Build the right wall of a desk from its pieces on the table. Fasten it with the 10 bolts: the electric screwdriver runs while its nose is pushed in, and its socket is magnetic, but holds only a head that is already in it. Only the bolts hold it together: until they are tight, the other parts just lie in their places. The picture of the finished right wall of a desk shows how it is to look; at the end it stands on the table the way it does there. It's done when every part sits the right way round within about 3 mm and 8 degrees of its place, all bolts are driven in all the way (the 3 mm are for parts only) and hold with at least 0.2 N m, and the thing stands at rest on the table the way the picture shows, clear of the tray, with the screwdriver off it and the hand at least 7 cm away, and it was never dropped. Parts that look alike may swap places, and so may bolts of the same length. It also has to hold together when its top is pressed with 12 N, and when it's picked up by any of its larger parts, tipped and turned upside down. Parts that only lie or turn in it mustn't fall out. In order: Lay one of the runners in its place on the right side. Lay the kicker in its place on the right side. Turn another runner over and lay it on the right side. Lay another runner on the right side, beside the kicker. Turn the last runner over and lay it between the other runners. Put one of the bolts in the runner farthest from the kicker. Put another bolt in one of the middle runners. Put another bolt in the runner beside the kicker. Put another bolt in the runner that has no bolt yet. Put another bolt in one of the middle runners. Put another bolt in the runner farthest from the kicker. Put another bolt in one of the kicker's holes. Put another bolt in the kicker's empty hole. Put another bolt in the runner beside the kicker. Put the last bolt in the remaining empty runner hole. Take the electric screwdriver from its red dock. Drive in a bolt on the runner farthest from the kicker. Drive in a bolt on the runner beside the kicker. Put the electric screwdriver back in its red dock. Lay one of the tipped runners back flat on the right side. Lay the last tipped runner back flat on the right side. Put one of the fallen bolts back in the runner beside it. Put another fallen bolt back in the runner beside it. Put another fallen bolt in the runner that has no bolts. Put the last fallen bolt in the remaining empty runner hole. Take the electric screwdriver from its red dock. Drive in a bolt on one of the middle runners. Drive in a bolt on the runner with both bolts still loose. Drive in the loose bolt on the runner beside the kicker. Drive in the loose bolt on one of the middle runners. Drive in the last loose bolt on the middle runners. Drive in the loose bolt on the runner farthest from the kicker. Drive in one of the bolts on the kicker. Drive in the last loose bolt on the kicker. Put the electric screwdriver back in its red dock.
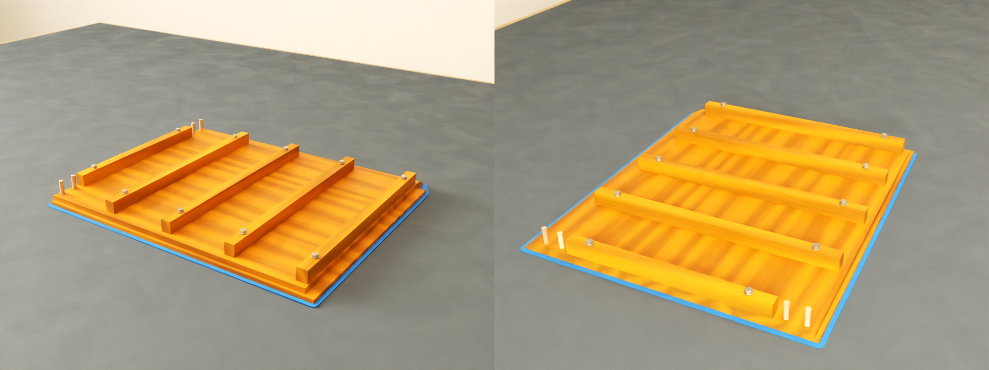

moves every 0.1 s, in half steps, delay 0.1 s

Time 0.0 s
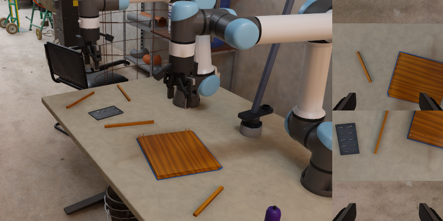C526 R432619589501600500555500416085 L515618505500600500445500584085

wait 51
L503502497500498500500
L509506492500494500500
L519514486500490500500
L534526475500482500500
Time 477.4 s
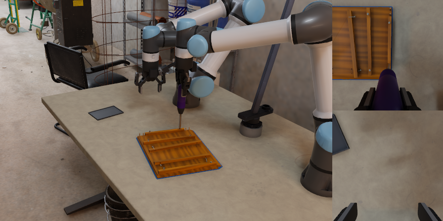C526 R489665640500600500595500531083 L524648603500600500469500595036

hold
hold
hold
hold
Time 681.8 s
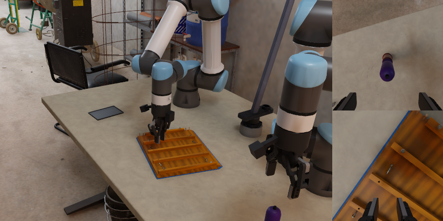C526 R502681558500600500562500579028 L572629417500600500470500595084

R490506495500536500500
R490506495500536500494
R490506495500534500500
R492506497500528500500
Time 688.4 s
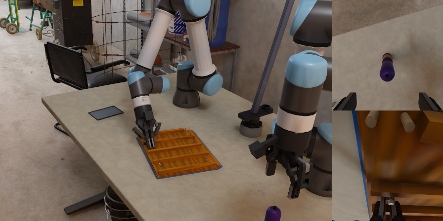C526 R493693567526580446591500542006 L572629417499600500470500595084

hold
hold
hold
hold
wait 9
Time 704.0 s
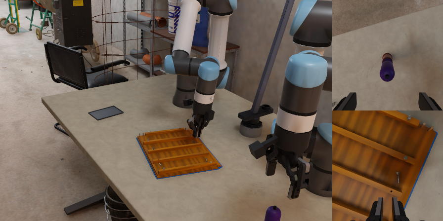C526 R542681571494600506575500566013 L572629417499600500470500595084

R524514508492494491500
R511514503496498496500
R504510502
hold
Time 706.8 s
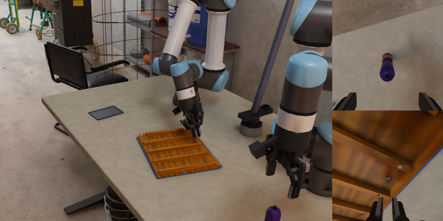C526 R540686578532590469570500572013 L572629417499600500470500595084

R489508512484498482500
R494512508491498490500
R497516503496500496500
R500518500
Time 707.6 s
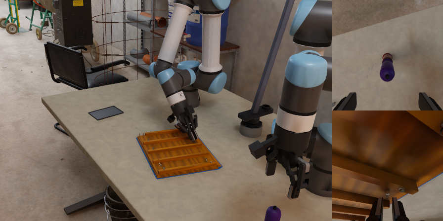C526 R538691581544580459569500573013 L572629417500600500470500595084

R499510499
hold
hold
hold
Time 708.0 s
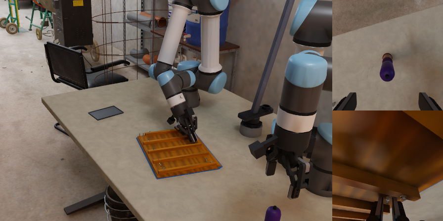C526 R538693581544580459569500573013 L572629417500600500470500595084

hold
hold
hold
R501504499500500500493
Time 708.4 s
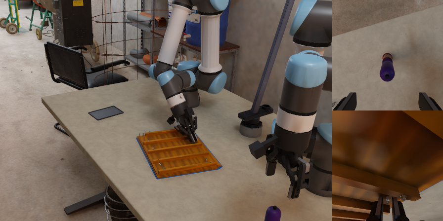C526 R538693581544580459569500573013 L572629417499600500470500595084

R501504499500500500493
hold
hold
hold
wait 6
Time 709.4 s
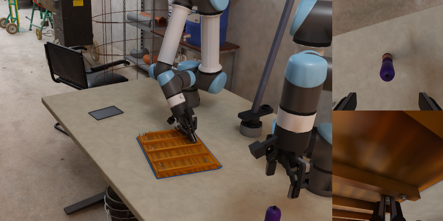C526 R538693581544580459569500573006 L572629417499600500470500595084

hold
hold
hold
hold
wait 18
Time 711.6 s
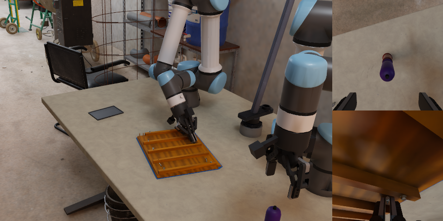C526 R538693581544580459569500573006 L572629417499600500470500595084

hold
hold
hold
hold
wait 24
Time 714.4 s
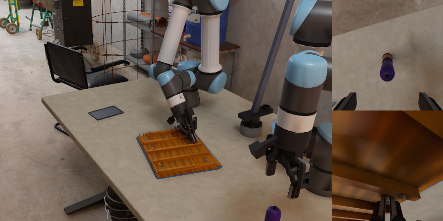C526 R538693581544580459569500573006 L572629417499600500470500595084

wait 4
R501500499
R501492499
R501476499
R501460499501500501500
R501454499504502504500
R500460497508504509500
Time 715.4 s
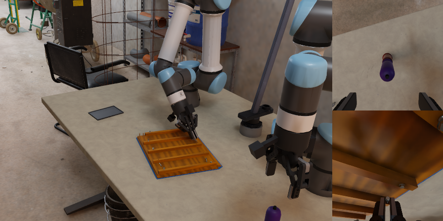C526 R538688581543580459569500573006 L572629417500600500470500595084

R500470494516506515500
R503482492521510521500
R503488489524512524500
R503490489527512524500
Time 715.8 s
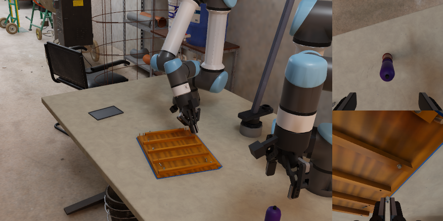C526 R538682580533588466572500569006 L572629417500600500470500595084

R502490487527512524500
R502492487527512524500
R502492487528512523500
R503492489530512522500
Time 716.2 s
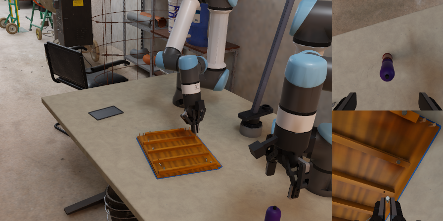C526 R539680577514598483578500562006 L572629417500600500470500595084

R503492489530512522500
R502492490530512522500
R502492490530512519500
R505492490530512519500
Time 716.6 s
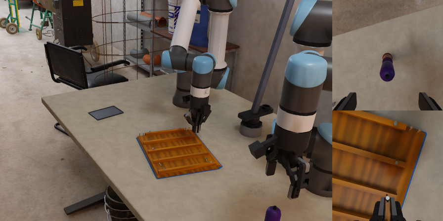C526 R539678575497600505584500555006 L572629417500600500470500595084

R505492490531514520500
R503492489533514519500
R502492490533512516500
R503492492532512515500
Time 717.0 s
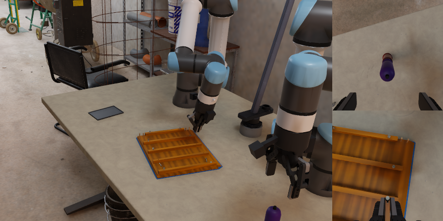C526 R540676573485594529589500546006 L572629417500600500470500595084

R505492490535512515500
R506492489535512515500
R503496489533512513500
R502500490532512512500
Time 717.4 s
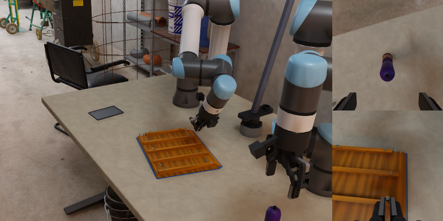C526 R541674571478582552592500538006 L572629417500600500470500595084

R502510493526510509500
R503518495518508505500
R501524499513504502500
R500522500
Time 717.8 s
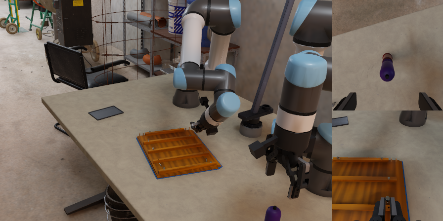C526 R541675569477570568595501532006 L572629417500600500470500595084

R500514500
R500506500
hold
hold
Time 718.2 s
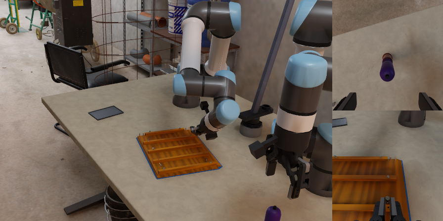C526 R541678569477568570595500531006 L572629417500600500470500595084

hold
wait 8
R500504500
R500510500
R500518500
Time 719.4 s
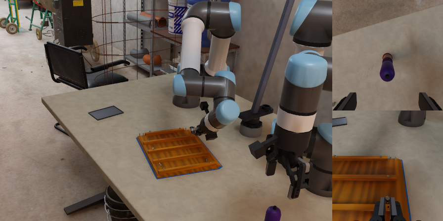C526 R541679569477568570595500531006 L572629417500600500470500595084

R501528501
R500532503
R501532501
R500526500
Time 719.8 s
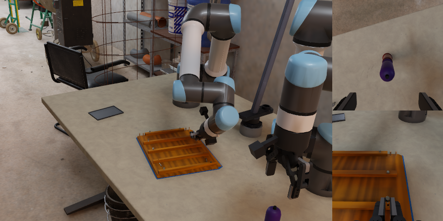C526 R541685569477568570595500531006 L572629417499600500470500595084

R501518499
R501510499
R500506500
R500504500
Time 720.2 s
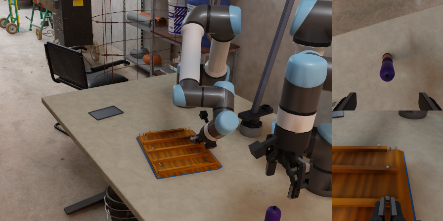C526 R542689569477568570595500531006 L572629417500600500470500595084

hold
hold
hold
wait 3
R500502500
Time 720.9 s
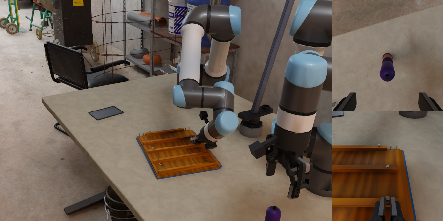C526 R542689569477568570595500531006 L572629417500600500470500595084

R500504500
R500506500
R500506500500500500507
R500506500
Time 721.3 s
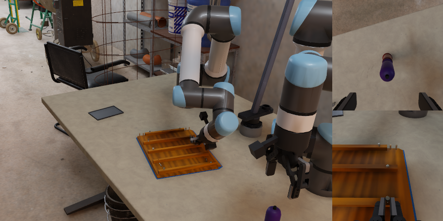C526 R542690569477568570595500531006 L572629417500600500470500595084

hold
hold
hold
hold
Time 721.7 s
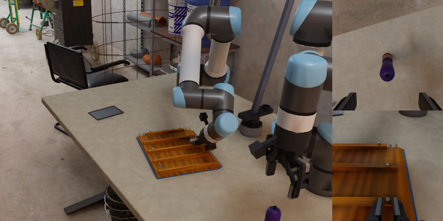C526 R542691569477568570595500531014 L572629417500600500470500595084

hold
hold
hold
hold
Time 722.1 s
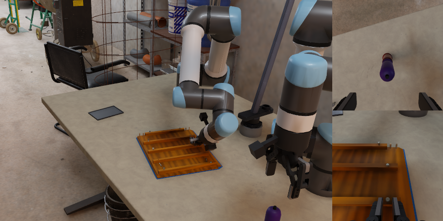C526 R542691569477568570595500531014 L572629417500600500470500595084

hold
hold
hold
hold
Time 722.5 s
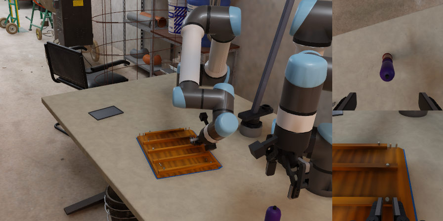C526 R542691569477568570595500531014 L572629417500600500470500595084

hold
hold
hold
hold
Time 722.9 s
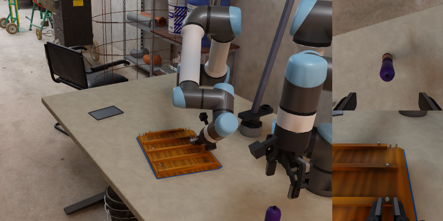C526 R542691569477568570595500531014 L572629417500600500470500595084

hold
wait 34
R500496500
R500488497
R502478493
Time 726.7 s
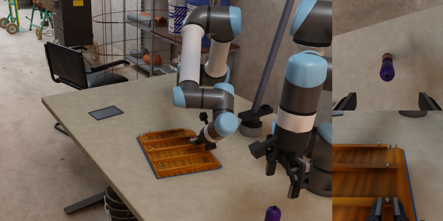C526 R542690569477568570595500531014 L572629417500600500470500595084

R505468490497502500500
R505464485493504498500
R506466476488506495500
R506476468481508493500
